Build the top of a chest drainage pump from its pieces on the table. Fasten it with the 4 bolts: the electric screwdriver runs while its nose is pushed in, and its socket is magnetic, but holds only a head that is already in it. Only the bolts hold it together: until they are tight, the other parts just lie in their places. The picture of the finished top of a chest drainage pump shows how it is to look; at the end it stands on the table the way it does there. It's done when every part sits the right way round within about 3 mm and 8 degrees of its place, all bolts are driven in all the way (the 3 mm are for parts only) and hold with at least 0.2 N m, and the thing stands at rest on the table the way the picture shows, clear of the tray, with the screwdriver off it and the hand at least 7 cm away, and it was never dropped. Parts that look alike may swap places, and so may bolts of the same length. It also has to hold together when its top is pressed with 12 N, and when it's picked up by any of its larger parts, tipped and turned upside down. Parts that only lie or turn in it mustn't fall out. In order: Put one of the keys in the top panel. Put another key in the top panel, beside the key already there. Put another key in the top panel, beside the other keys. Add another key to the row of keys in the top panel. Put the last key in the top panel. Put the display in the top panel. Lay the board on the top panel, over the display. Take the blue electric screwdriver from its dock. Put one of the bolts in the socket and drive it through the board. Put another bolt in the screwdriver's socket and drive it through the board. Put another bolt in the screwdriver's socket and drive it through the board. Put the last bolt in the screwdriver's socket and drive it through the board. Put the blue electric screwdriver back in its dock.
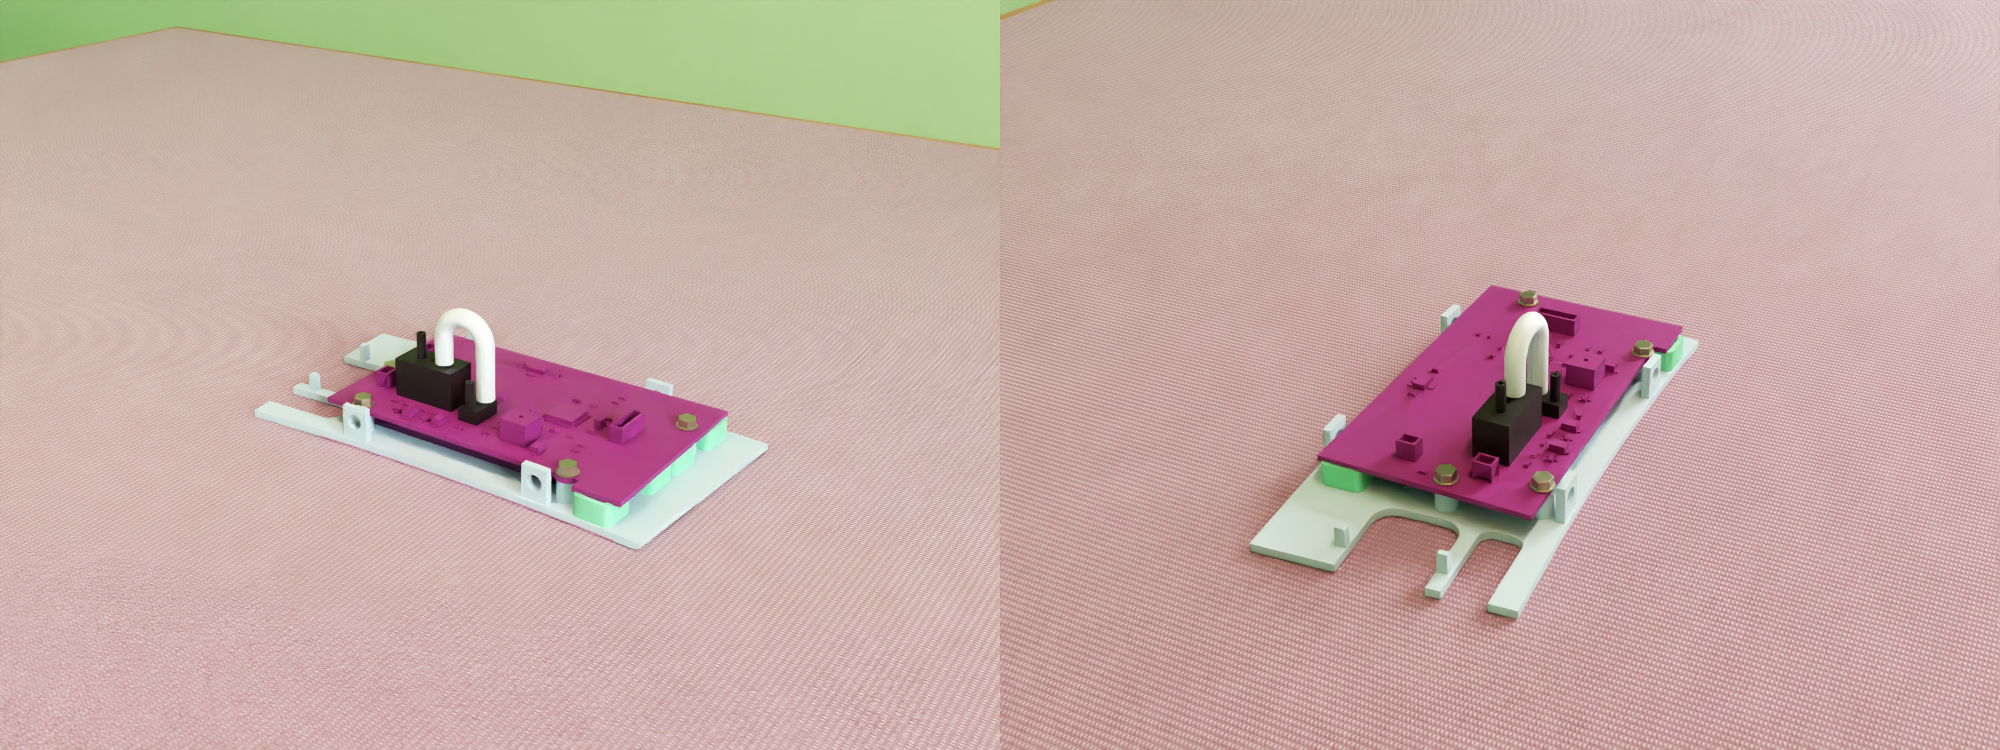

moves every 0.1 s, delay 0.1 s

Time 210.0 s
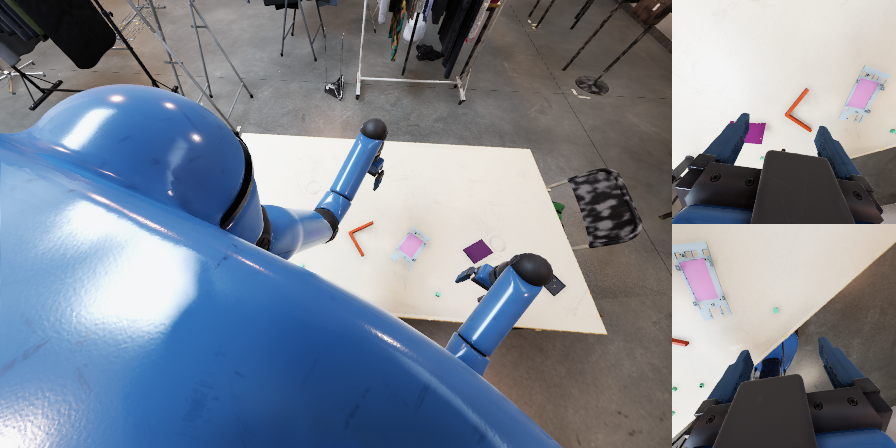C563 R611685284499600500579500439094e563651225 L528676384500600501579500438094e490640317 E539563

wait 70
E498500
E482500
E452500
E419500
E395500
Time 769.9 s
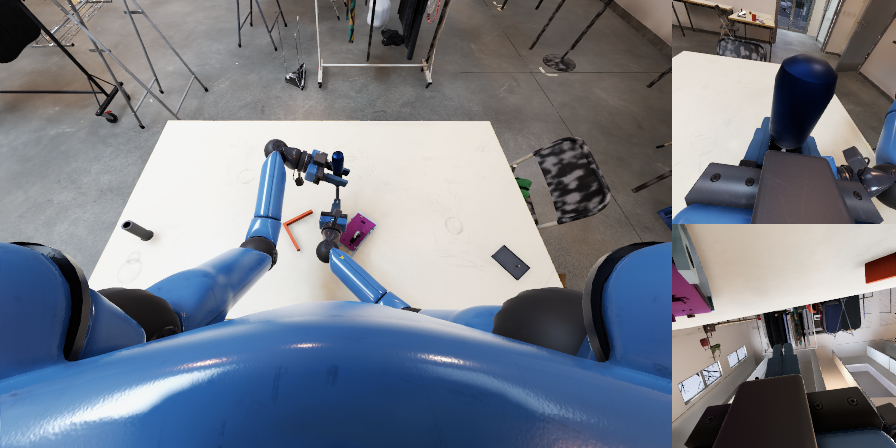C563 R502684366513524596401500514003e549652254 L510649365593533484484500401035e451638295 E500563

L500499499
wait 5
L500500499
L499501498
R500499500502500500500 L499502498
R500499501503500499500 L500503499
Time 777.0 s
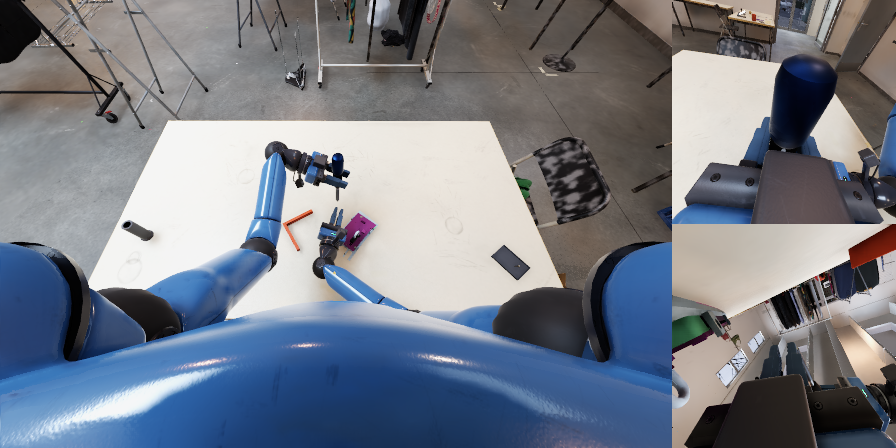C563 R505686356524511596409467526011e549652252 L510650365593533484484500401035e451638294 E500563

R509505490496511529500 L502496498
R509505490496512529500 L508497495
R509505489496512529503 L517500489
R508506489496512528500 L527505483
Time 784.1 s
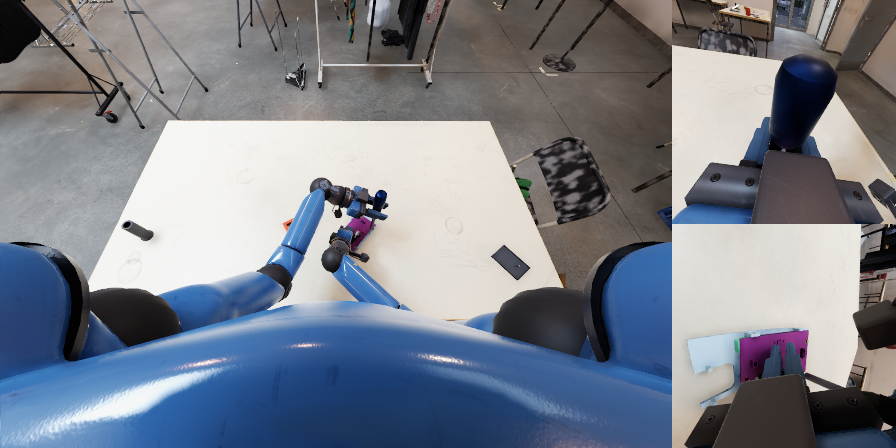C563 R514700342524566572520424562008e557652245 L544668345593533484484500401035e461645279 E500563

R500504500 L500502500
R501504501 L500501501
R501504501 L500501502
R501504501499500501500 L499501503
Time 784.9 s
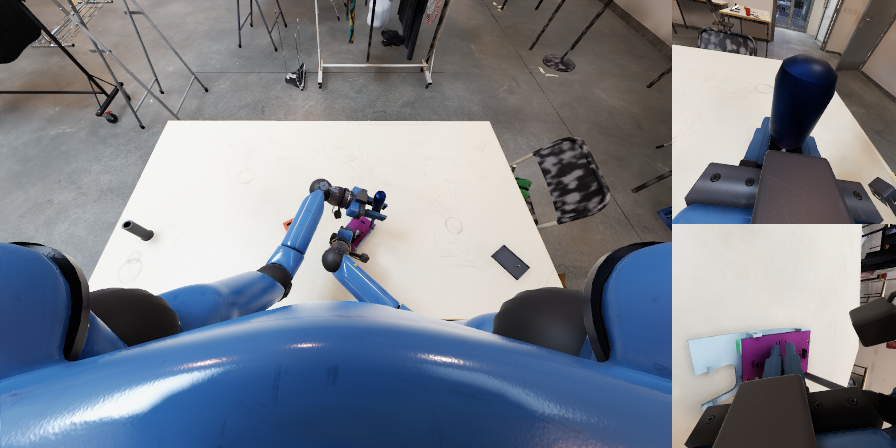C563 R514700343524566572521424562007e557653245 L543669345593533485484500401035e460645279 E500563

L501500499
L502500499
L502500500
L501499502
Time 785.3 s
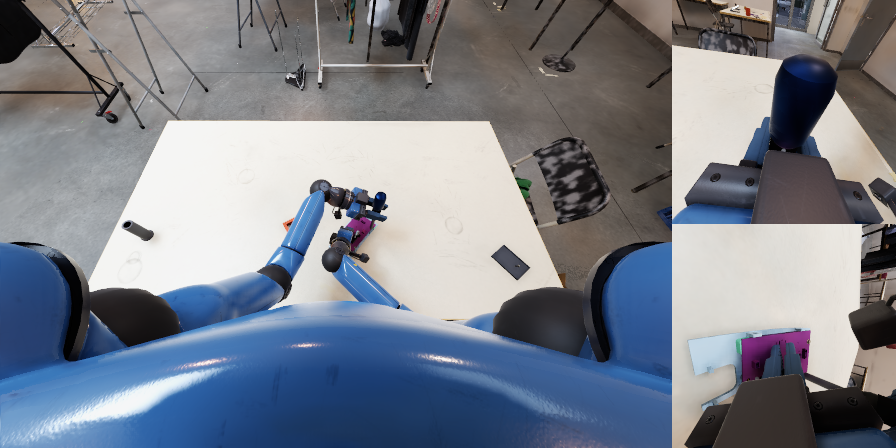C563 R514700343524566572521424562007e557653245 L544669345593533485484501401035e461645279 E500563

L499499502
hold
L499500500
hold
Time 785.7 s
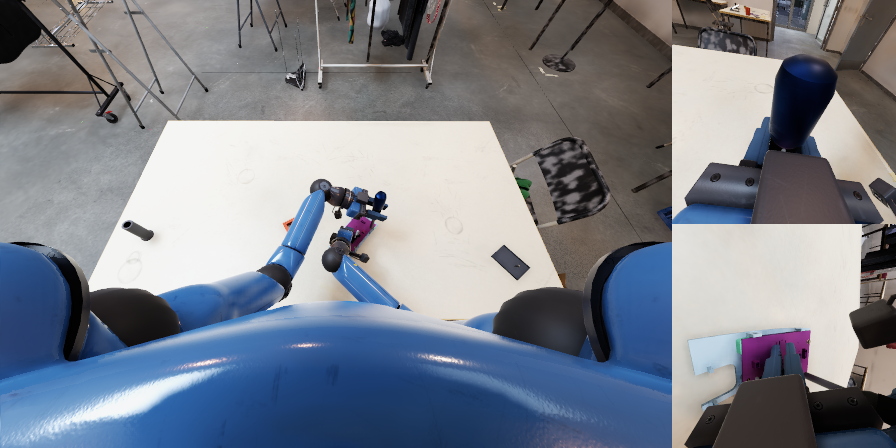C563 R514700343524566572521424562007e557653245 L544669345593533484483500401035e461645279 E500563

L500500500
L500501500
hold
hold
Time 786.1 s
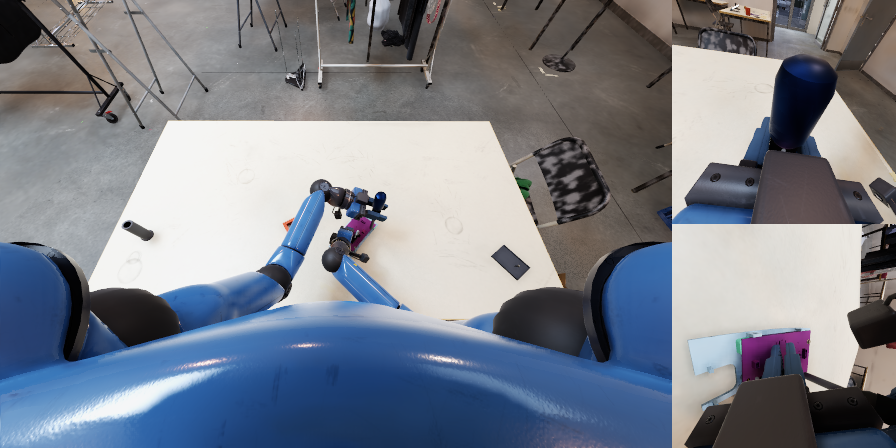C563 R514700343524566572521424562007e557653245 L544670345593533485484500401035e461645279 E500563

hold
hold
hold
hold
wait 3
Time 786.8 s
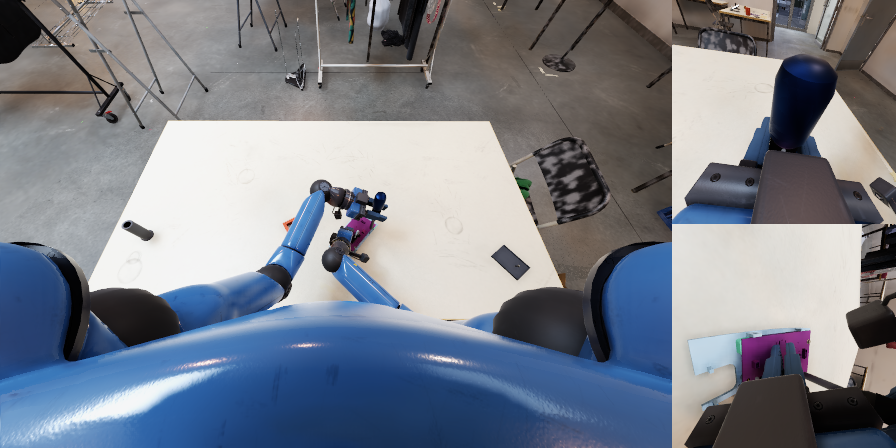C563 R514700343524566572521424562007e557653245 L544670345593533485484500401035e461645279 E500563

hold
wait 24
L500500501
L501501501
L501502500
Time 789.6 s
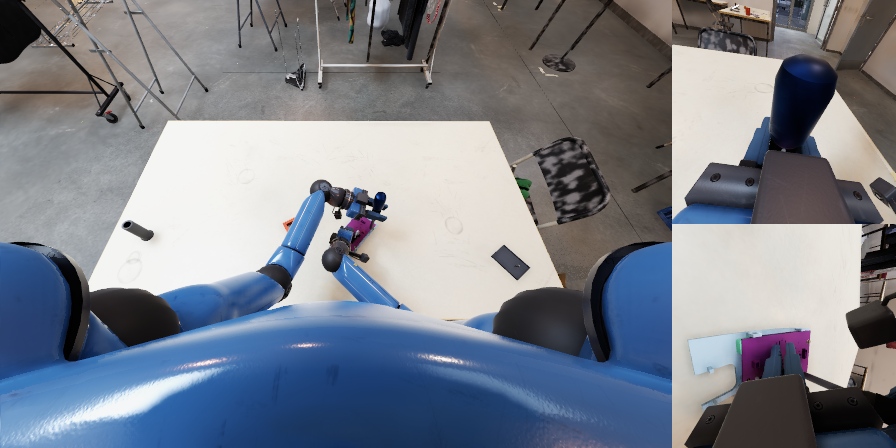C563 R514700343524566572521424562007e557653245 L544670345593533484483500401035e461645279 E500563

L500502500
L500502500
L500503500
L500504500
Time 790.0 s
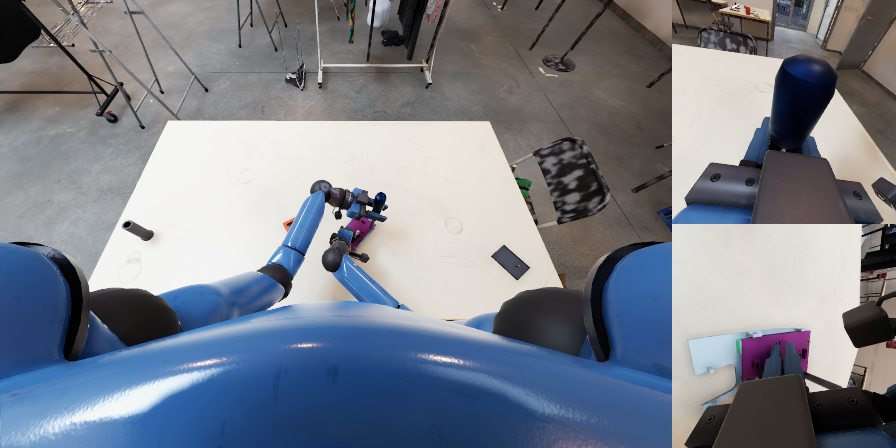C563 R514700343524565572521424562007e557653246 L544670345593533485484500401035e461645280 E500563

hold
L500503501
L500504501
hold
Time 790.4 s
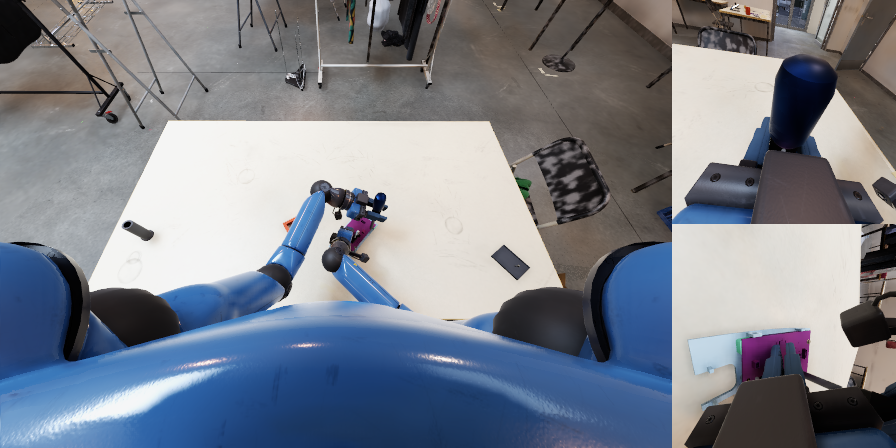C563 R514700343524565572521424562007e557653246 L544671345593533484483500401035e461645280 E500563

L500504500
hold
hold
hold
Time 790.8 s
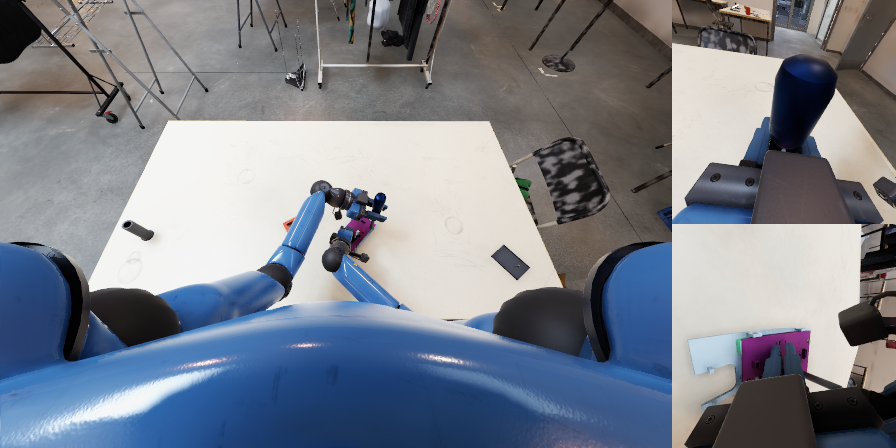C563 R514700343524565572521424562007e557653246 L544671345593533485484500401035e461645280 E500563

L500504500
hold
L500504500
hold
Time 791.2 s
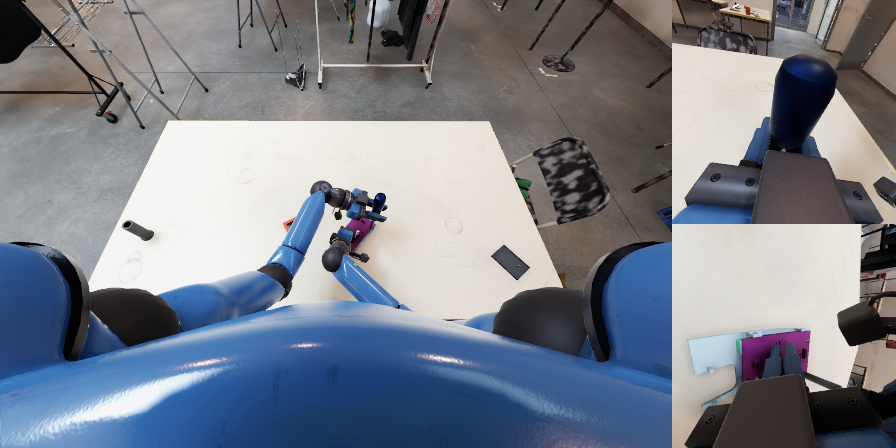C563 R514700343524565572521424562007e557653246 L544671345593533485484500401035e461645280 E500563

L500504500
hold
L500504500
hold
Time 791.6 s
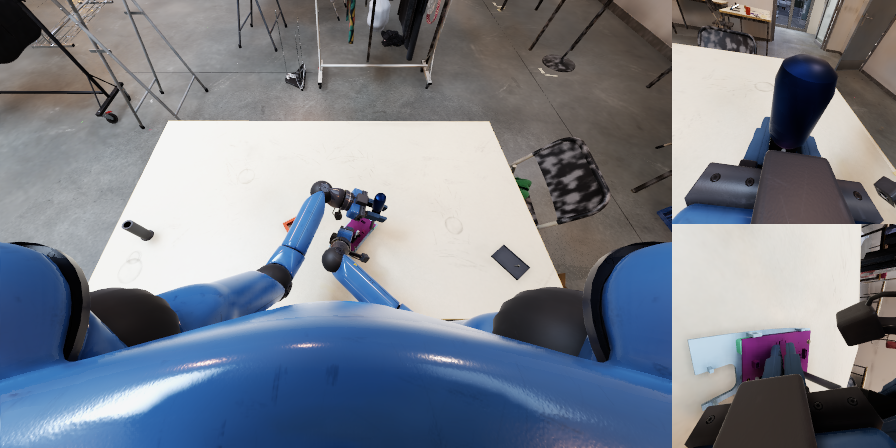C563 R514700343524565572521424562007e557653246 L544671345593533485484500401035e461645280 E500563

L500504500
hold
hold
L500504500
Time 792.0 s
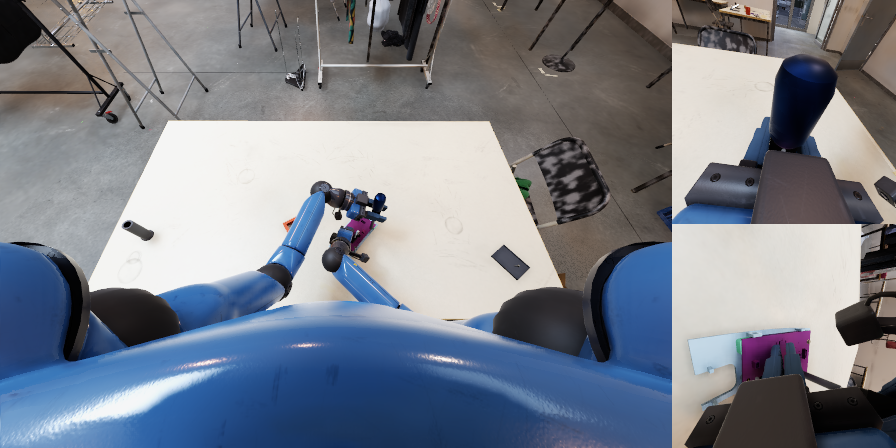C563 R514700343524565572521424562007e557653246 L544672345593533485484500401035e461645280 E500563

hold
hold
hold
hold
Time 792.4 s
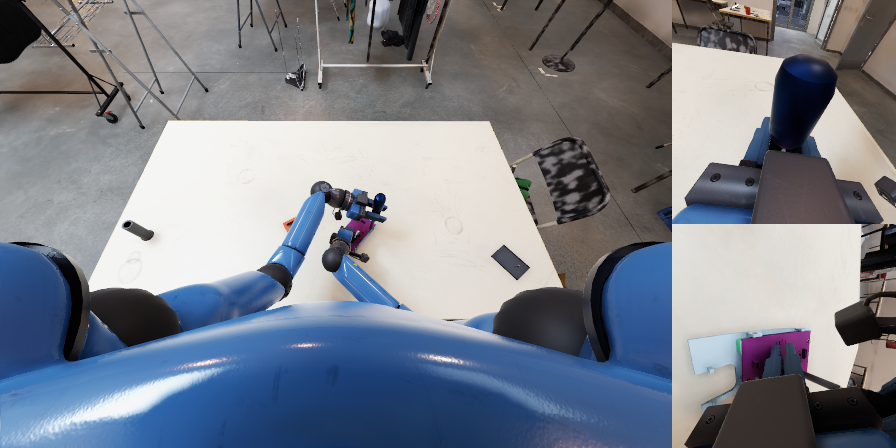C563 R514700343524565572521424562007e557653246 L544672345593533485484500401035e461645280 E500563

hold
hold
hold
hold
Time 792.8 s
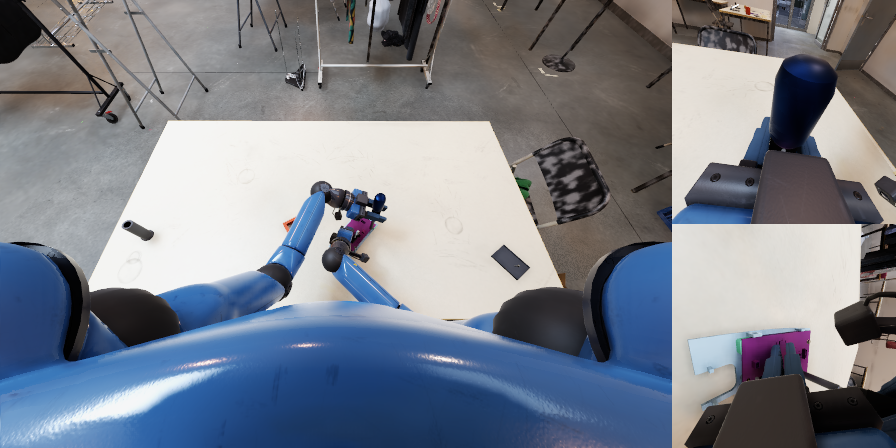C563 R514700343524565572521424562007e557653246 L544672345593533485484500401035e461645280 E500563

hold
hold
hold
hold
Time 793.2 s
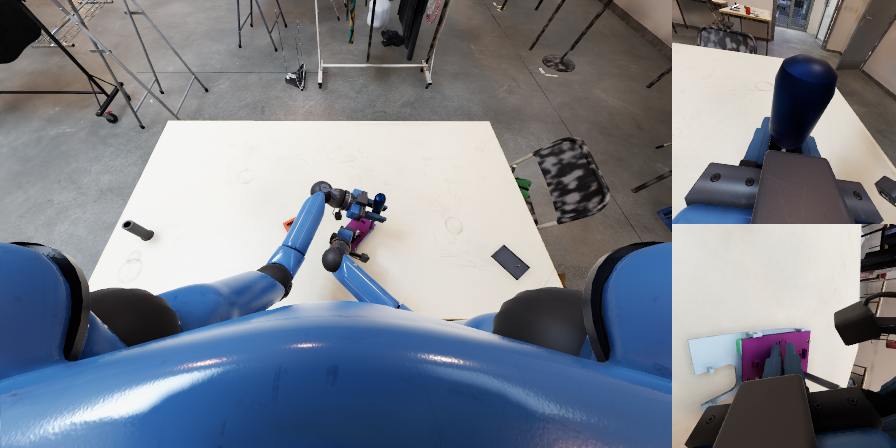C563 R514700343524565572521424562007e557653246 L544672345593533485484500401035e461645280 E500563

hold
hold
L500503501499500500500
hold
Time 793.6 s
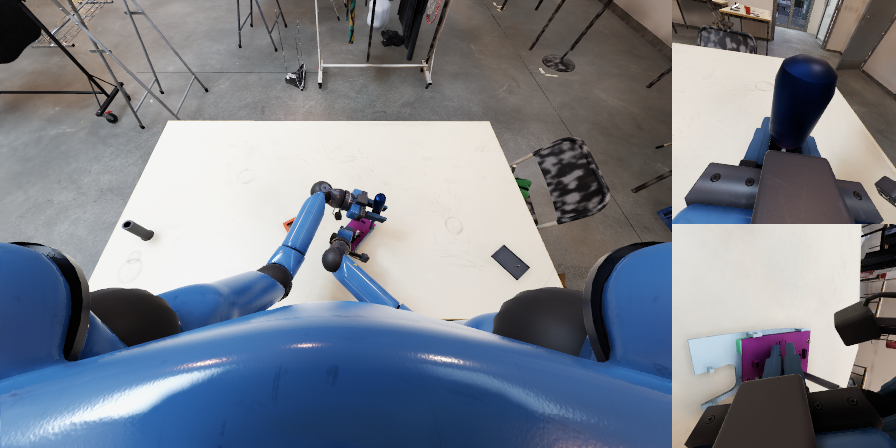C563 R514700343524565572521424562007e557653246 L544672345593533485484500401035e461645280 E500563

hold
hold
hold
hold
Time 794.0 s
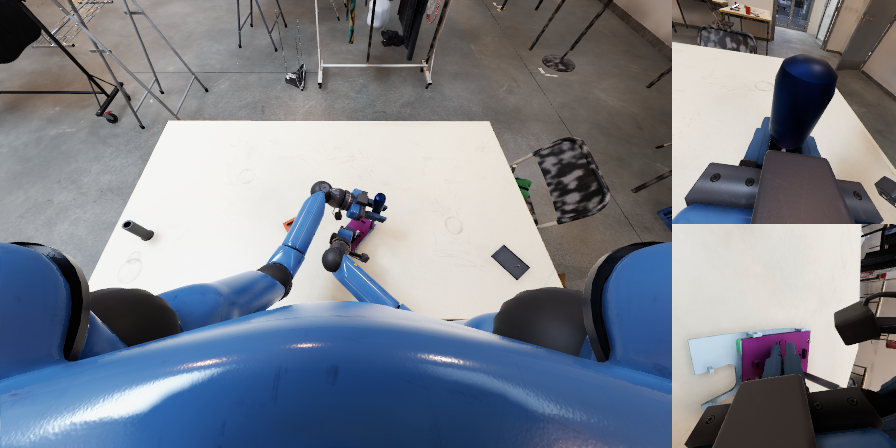C563 R514700343524565572521424562007e557653246 L544672345593533484484500401035e461645280 E500563

hold
hold
hold
hold
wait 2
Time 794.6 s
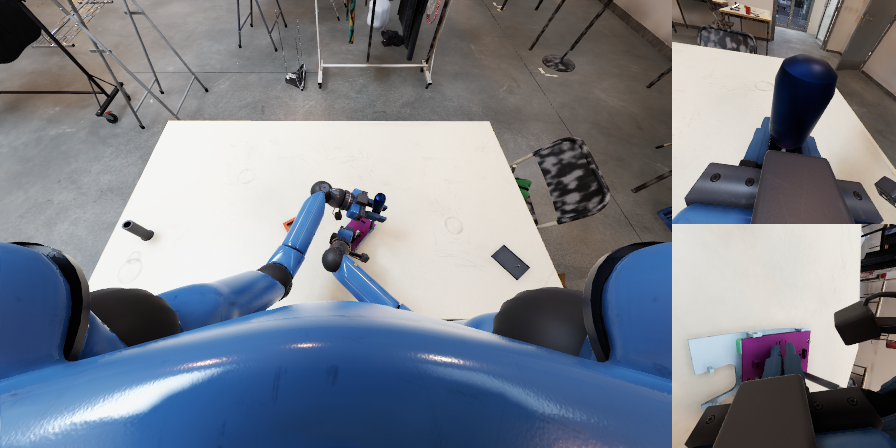C563 R514700343524565572521424562007e557653246 L544672345593533484484500401035e461645280 E500563

hold
hold
hold
hold
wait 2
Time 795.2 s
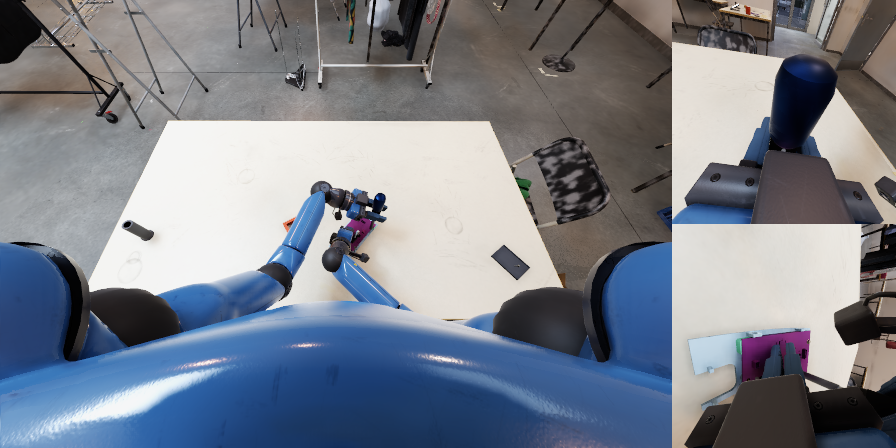C563 R514700343524565572521424562007e557653246 L544672345593533484484500401035e461645280 E500563

hold
hold
hold
hold
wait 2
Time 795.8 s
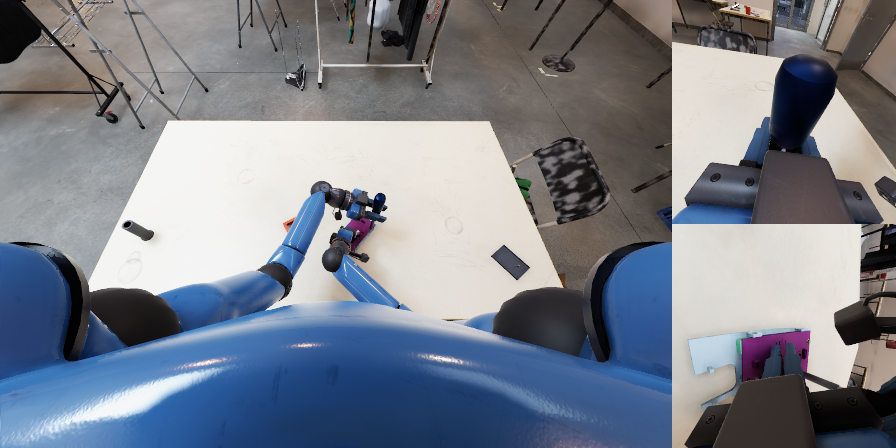C563 R514700343524565572521424562007e557653246 L544672345593533484484500401035e461645280 E500563

hold
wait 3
L500502500
L500500500
L500498499
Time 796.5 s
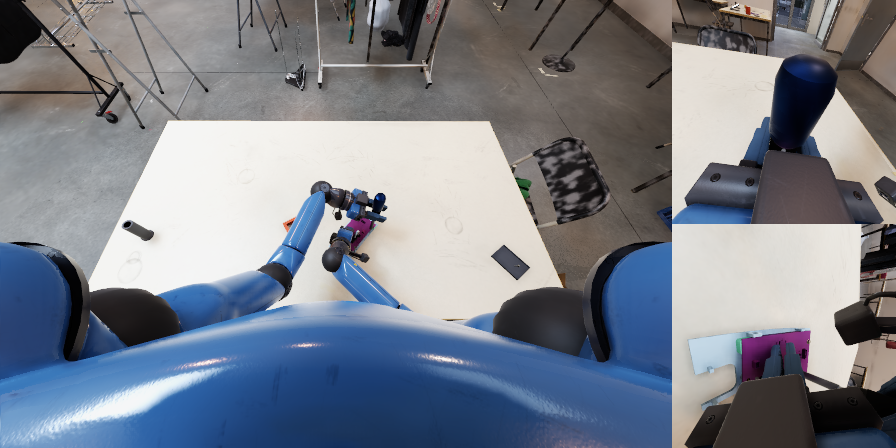C563 R514700343524565572521424562007e557653246 L544671345593533484484500401035e461645280 E500563

L500497499
L500495500
L500491500
L500490499
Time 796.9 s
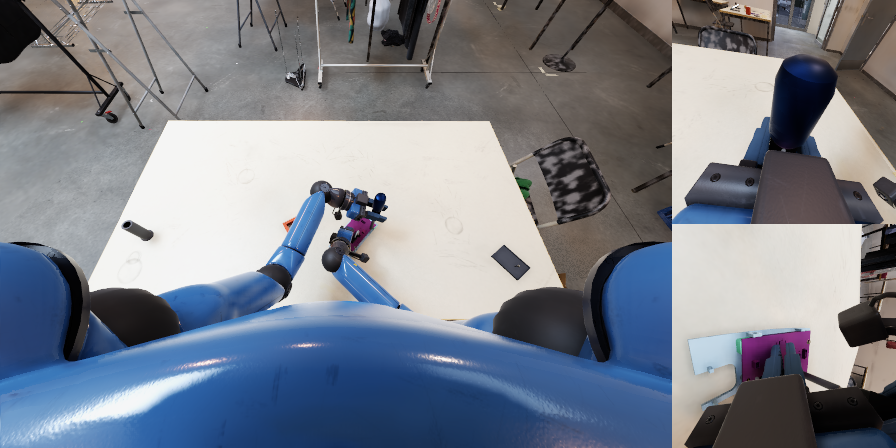C563 R514700342524566572521424562007e557652245 L544670345593533484484500401035e461645279 E500563

L500491500
L500492501
hold
hold
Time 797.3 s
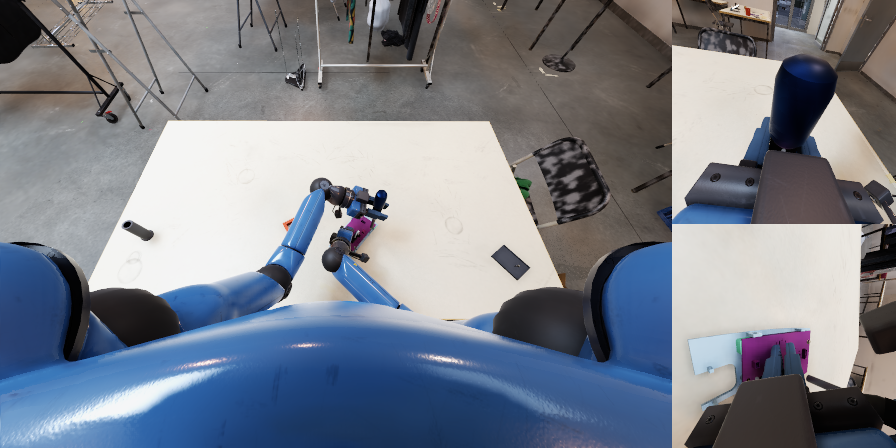C563 R514700343524565572521424562007e557653245 L544667345593533484484499401035e461645279 E500563

hold
hold
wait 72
L500497500
L500494501
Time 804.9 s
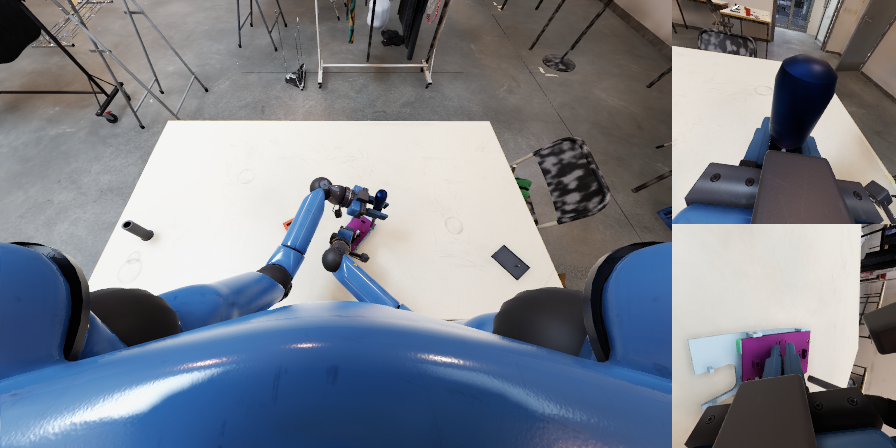C563 R514700343524565572521424562007e557653245 L544666345593533484484500401035e461645279 E500563

L495490501
L487486500
L476484500
L466483501500500499500
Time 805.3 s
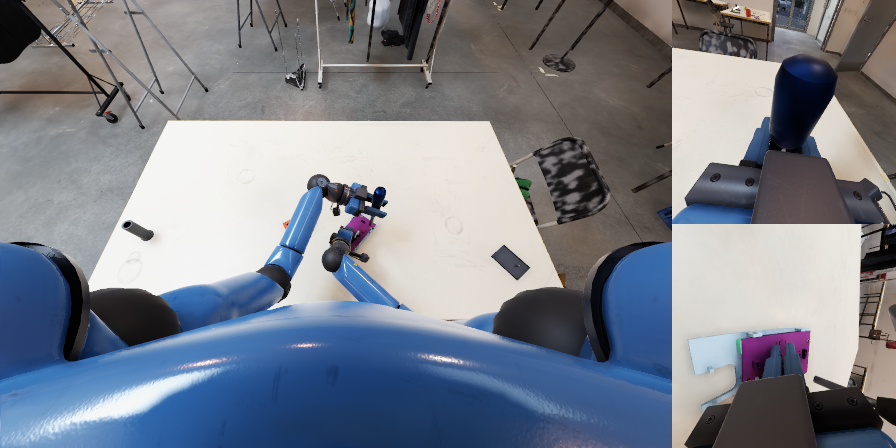C563 R514700343524565572521424562007e557653245 L540662345593533485484500401035e458646278 E500563

L460484501
L456486501
R500501500 L455487501
R500497500 L455486502
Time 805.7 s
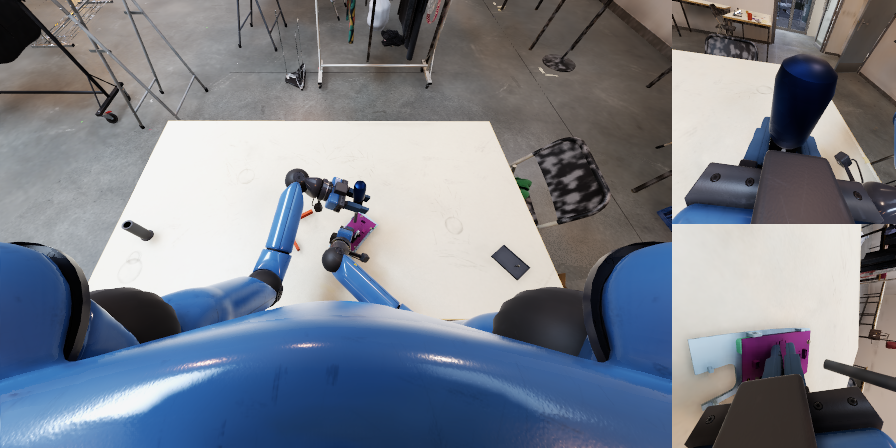C563 R514700343524565572521424562007e557653245 L522655345594532485484500401035e452647276 E500563

R502489500500502501500 L458487502
R505479501500504503500 L461489502
R512474505500510506500 L469491502
R521473509500517509500 L480493501500500501500
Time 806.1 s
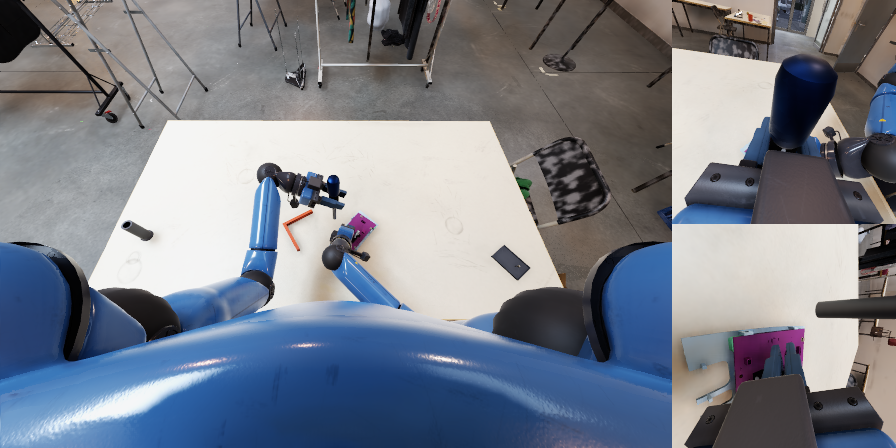C563 R516694343525567570526426561008e557652245 L504650346594532485484500401035e448647276 E500563

R528474512501523512500 L490496500
R531477514502526514500
R534480513502528514500
R534482511503528514500
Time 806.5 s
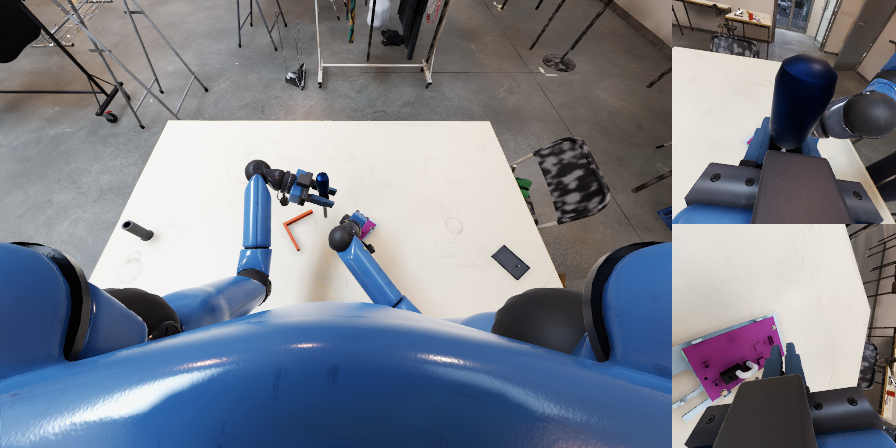C563 R530682349537572558564435541008e553652250 L500649346593533485484499401035e447647276 E500563

R534484510503528513500 L500499500
R535484510504529512500
R536484508504529512500
R535485505504528512500
